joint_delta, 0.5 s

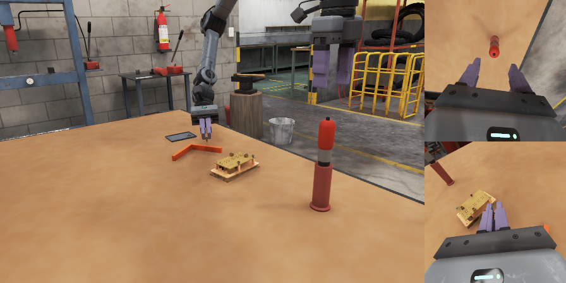R joints 15 44 -73 83 1 18 -148, 374 -101 99, 42 80 -43, 88 -48 -4, 8. L joints 79 70 -103 135 -75 -20 -116, 288 300 303, 0 0 -100, -100 -3 0, 62. Torso joints 617. Base. Camera 819 714 400, -47 -82 -33, -86 51 -4

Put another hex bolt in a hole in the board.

R492418499403548594463492 L500500500500501500499500 B500500500
